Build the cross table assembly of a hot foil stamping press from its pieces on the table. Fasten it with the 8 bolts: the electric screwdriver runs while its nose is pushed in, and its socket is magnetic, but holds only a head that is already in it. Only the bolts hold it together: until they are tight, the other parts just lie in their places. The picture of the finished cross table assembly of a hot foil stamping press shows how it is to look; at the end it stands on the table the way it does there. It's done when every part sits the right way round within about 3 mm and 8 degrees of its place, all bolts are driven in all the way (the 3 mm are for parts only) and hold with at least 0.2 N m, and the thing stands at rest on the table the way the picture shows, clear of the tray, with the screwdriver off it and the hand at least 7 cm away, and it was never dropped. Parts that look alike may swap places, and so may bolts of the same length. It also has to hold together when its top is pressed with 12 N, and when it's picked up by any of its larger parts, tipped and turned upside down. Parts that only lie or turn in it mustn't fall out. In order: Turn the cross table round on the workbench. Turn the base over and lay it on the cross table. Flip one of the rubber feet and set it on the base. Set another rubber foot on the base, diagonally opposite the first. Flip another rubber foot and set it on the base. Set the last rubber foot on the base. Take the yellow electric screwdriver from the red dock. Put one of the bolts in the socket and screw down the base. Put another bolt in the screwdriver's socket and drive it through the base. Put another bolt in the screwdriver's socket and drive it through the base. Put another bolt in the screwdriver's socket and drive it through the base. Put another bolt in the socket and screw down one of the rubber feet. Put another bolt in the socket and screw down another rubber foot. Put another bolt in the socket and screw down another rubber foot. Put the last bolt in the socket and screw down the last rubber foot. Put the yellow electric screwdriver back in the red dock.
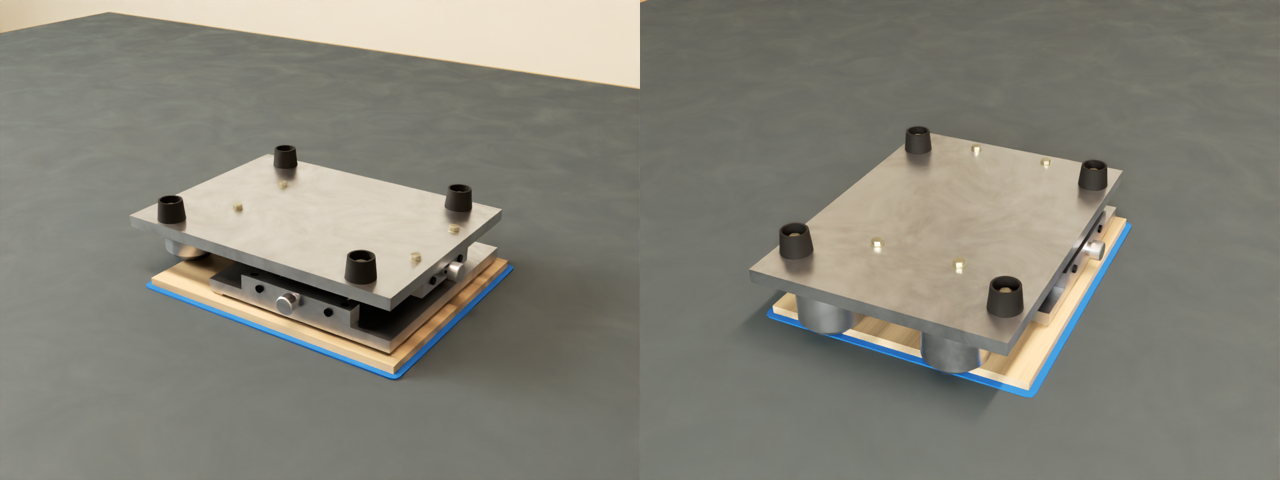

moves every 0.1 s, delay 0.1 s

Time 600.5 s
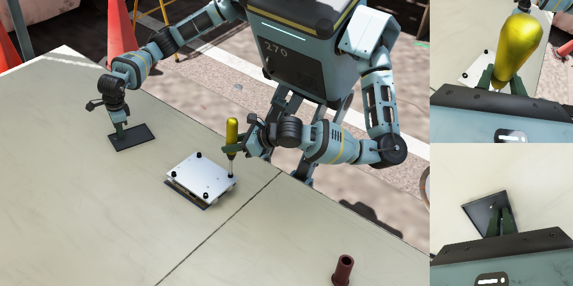C542 R413786571501600499460501592006e452729638 L507744513420551532538501593035e625739502

hold
R500501500501499500493
hold
R500501499500500499500
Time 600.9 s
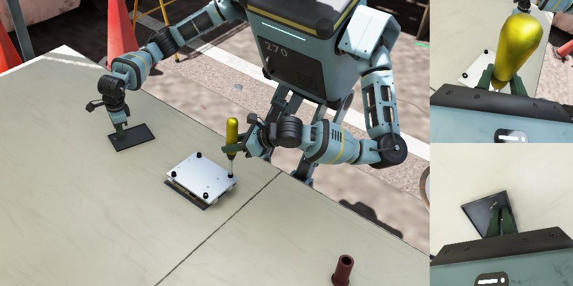C542 R413786571500600500459500591001e452729637 L507744513420551532538501593035e625739502

R500501499
hold
hold
hold
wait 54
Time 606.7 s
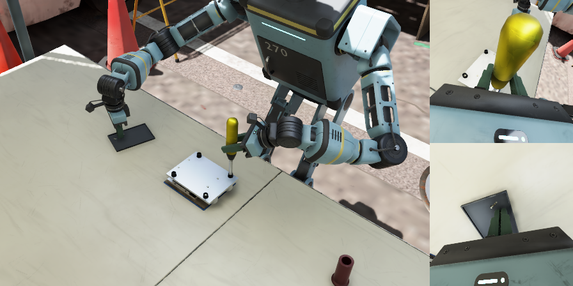C542 R413786571501600499460501592002e452729637 L507744513420551532538501593035e625739502

hold
R500497499
R500493498 L500502500
R502486497498502498500 L500496500
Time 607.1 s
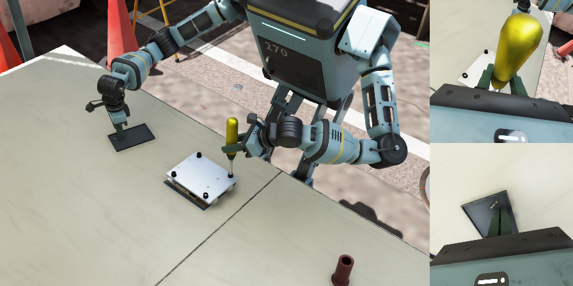C542 R413785570501600500460501591002e452729637 L507744513420551532538501593035e625739502

R507481495497505494500 L500490500500500500500
R518480490494510487500 L497483502
R530480483490515479500 L492473505
R542484477488520470500e509513495 L483474510
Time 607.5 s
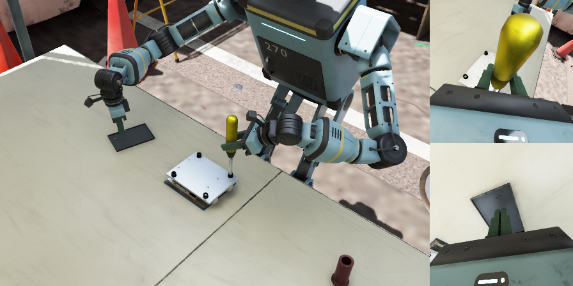C542 R417778568511599494468509594002e451727637 L507740513420551532538501593035e624738501

R549485472487523463500 L475476515
R550484470489524459500 L467478520
R548481471491522456500 L462480524
R548481472494519454500 L460481528
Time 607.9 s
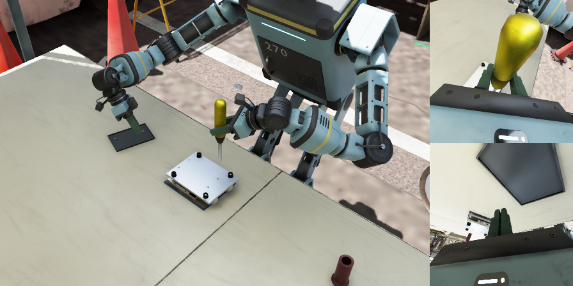C542 R436771557551580468510531594002e456734635 L496730519420551532538501593035e610735499

R546482474496515454500 L461484529
R542483476497511457500 L461485529501499501500
R535485480498508462500e526522486 L461485528
R524489486499505473500 L462484526
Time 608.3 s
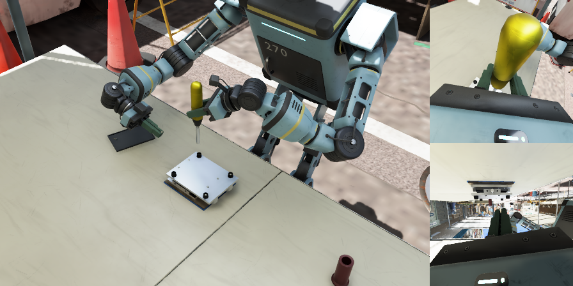C542 R456763546580532449549515586002e465744630 L479723531420551532538500593035e590732502

R516493492500502483500 L463485525
R508497497500501491500 L468490521
R503500499 L475497516
L485503509
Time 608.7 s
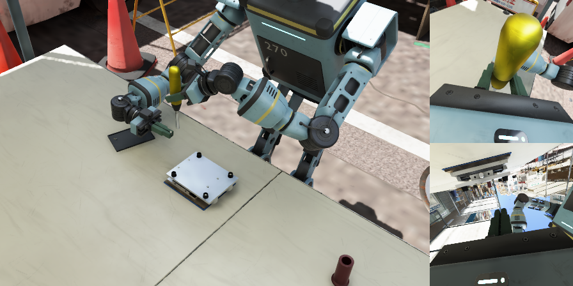C542 R464759542583508445555500583002e471749628 L463717542420551532537500593035e573727509

L493507505
L498508502
L500506501
hold
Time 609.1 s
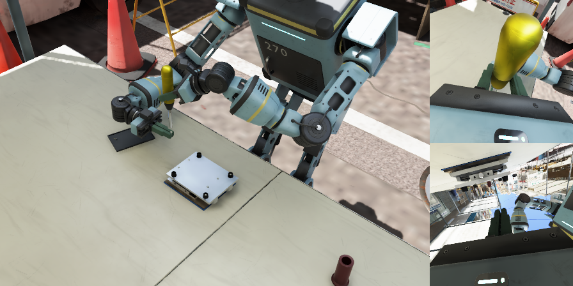C542 R464759542583507445556500583002e472749627 L458720545420550532537500593035e570727512

hold
hold
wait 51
L500500500
L500502499
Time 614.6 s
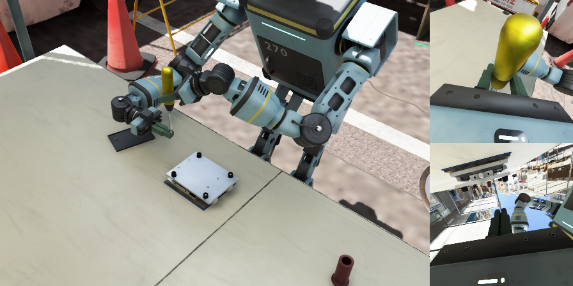C542 R464759542583507445556500583002e471749627 L458721545420550532537500593035e570727512

L500504499
L500505498
R500499500 L500506499
L501506499
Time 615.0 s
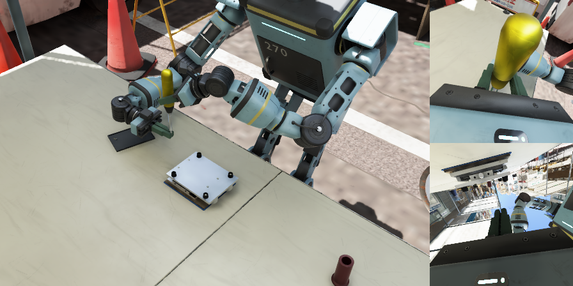C542 R464759542583507445556500583002e471749627 L458723544420550532537500593035e571728512

L501505500
L501505500499500499500
L500505501
L500506500
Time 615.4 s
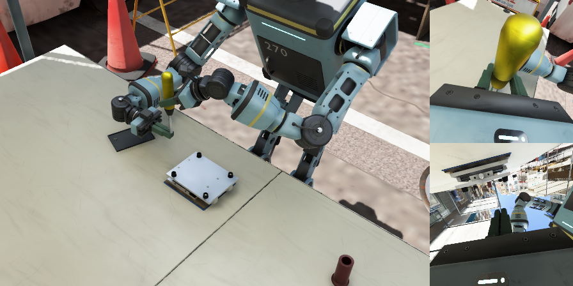C542 R464760542583508445556500583002e471749628 L458725544420551532537501593035e571729512

L500507500
L501507499
L500505500
L500502500
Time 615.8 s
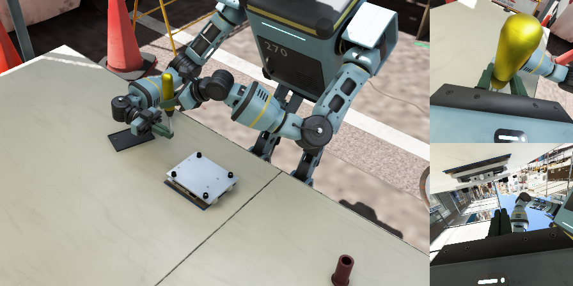C542 R464760542583508445556500583001e471749628 L458726544420551532537501593035e572730512

L500499500500500500500
L501498500
L501497500
hold
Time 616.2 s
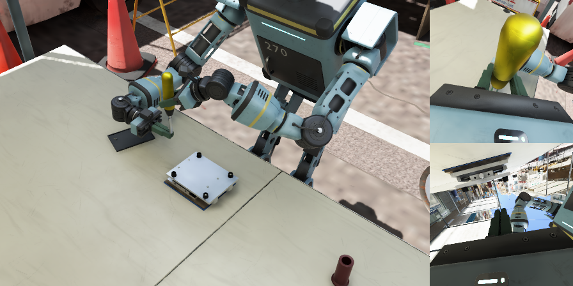C542 R464759542583508445556500583001e471749627 L458725544420550532537501593035e572729512

hold
hold
hold
hold
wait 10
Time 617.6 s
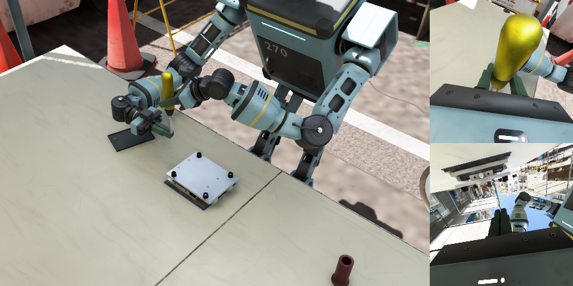C542 R464759542583508445555500583001e471749627 L458725544420550532537501593035e572729512

hold
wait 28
R500500501500500500523
hold
hold
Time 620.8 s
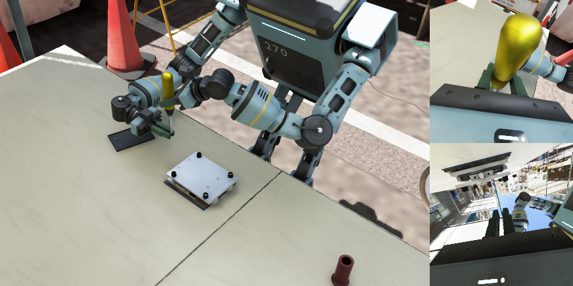C542 R464759542583508445555500583016e471749628 L458725544420551532537500593035e572729512

hold
hold
R499500501 L500496500
R496500503 L500494500
R490498507 L503491500
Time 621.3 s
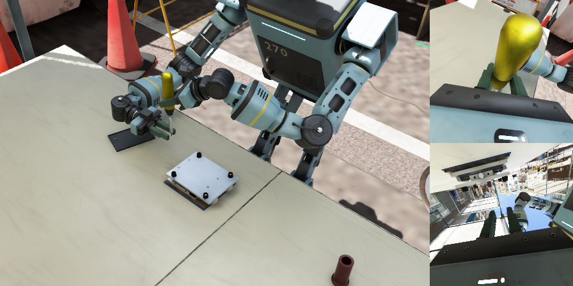C542 R463759542583508445555500583024e471749628 L458724544420551532537501593035e571729512

R485497510501500501487 L508490499
R478500513504500506500 L516494495
R471504517509500512500 L524501491
R464509518515500521500 L533510488
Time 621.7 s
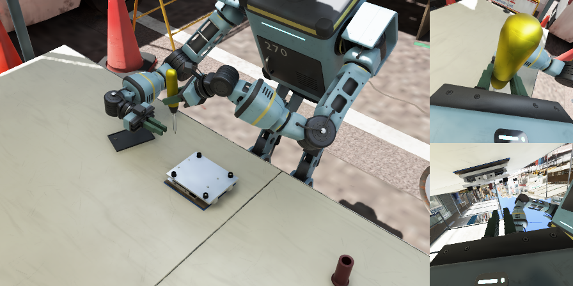C542 R454760548582518446555500583011e465744630 L465722542420551531537501593035e576730509

R458514518520500529500 L538517486
R453518520524501534500e477472507 L534521487
R449520524527501538500 L527522489
R448520525528501540500 L517519493
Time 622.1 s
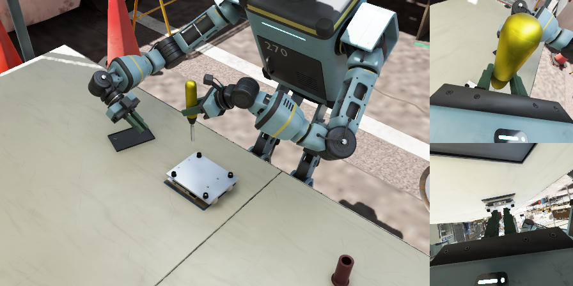C542 R437766555564563457556499583011e457735633 L478729537420551532537501593035e588735505

R448517524528501539500 L508516496
R452515520525501536500 L503512499
R459514516521501530500 L501508500
R470514512515501522500 L500503500
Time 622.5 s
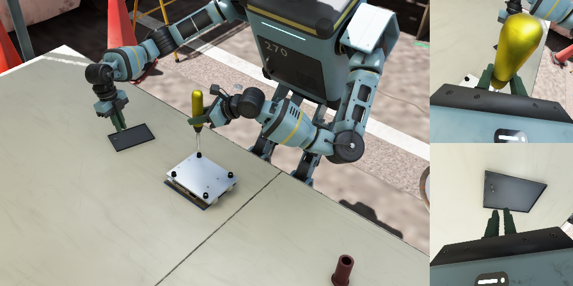C542 R413774565513599491558499581011e451724633 L481736536420551532537501593035e595739506

R482513508509500514500
R492512505504500507500
R498508502
R500505500
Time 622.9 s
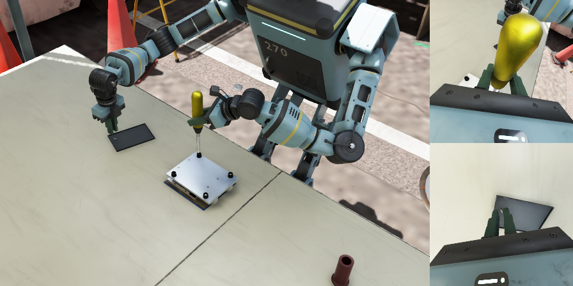C542 R408778568500600500558500581011e451724632 L481737536420551532537501593035e595739506

R501502499500500500500
hold
hold
hold
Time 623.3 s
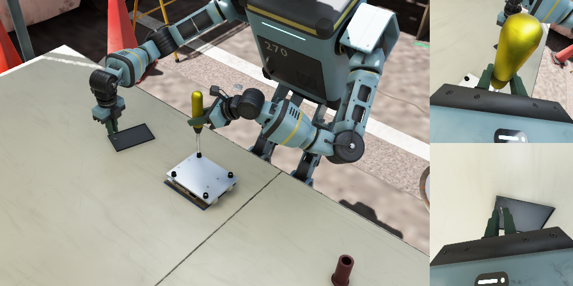C542 R408779568500600500559501581011e451724632 L481737536420551532537501593035e595739506

hold
hold
hold
hold
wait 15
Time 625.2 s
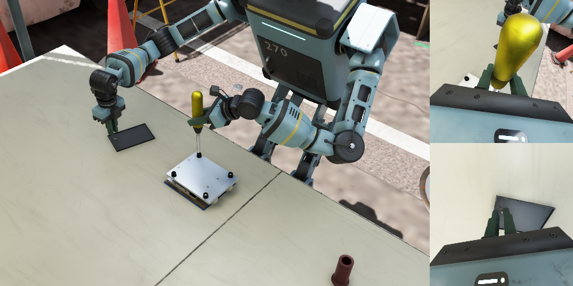C542 R408779568500600500559501581011e451724632 L481737536420551532537501593035e595739506

hold
hold
hold
hold
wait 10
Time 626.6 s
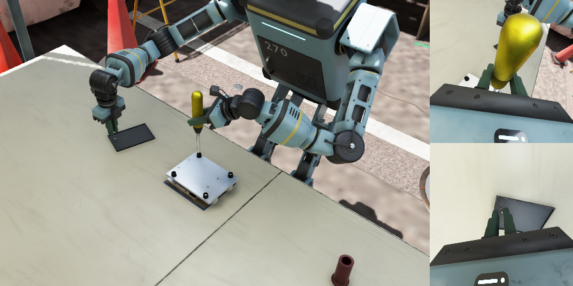C542 R408779568500600500559501581011e451724632 L481737536420551532537501593035e595739506

hold
hold
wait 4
L501501500
L501504501
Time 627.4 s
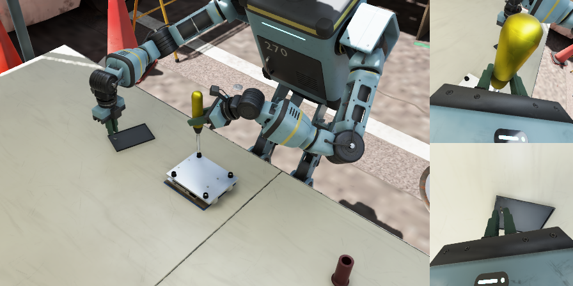C542 R408779568500600500559501581011e451724632 L481737536420551532537501593035e595739506

L501506501
L501505500
L501504500
L500503500
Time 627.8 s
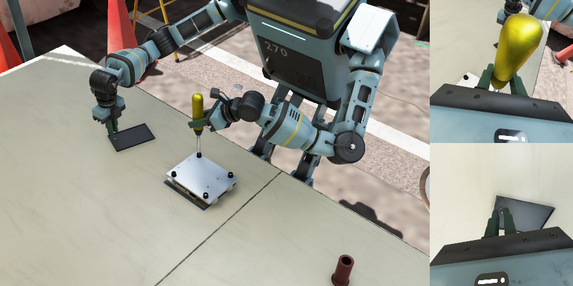C542 R408779568500600500559501581011e451724632 L481739536420551532537501593035e596740506

L500503500
L500504500500501500500
L500503500
L500502499
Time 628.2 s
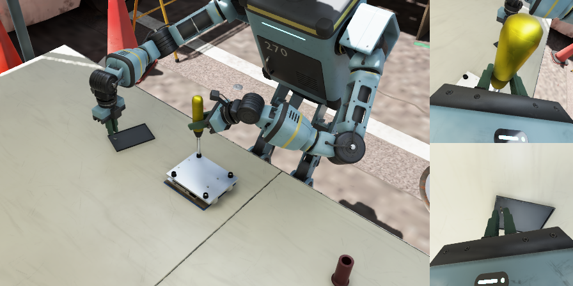C542 R408779568500600500559501581011e451724632 L481741536420551532538501593035e597741507

L500501500
L501501500
hold
hold
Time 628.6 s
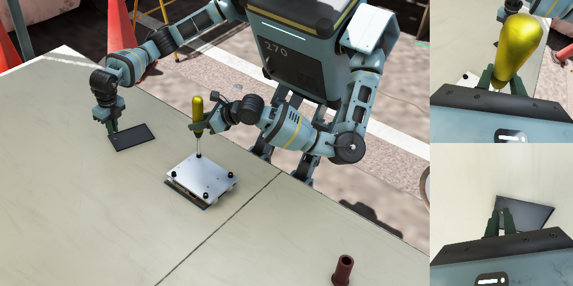C542 R408779568500600500559501581011e451724632 L481741536420550532538501593035e597741507

L500501500
hold
L500502500
L500503500
L500504500
L500504500500500499500
hold
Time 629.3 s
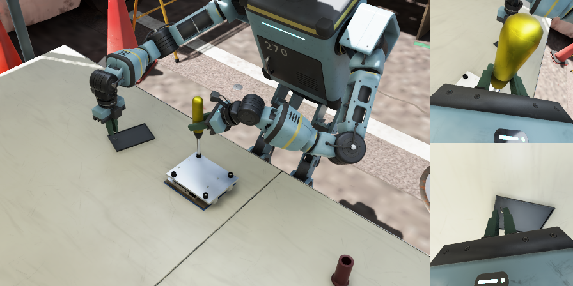C542 R408779568500600500559501581011e451724632 L481742536420550532538501593035e597741507

L500504500
L501504500499500498500
R500500500
L500504499
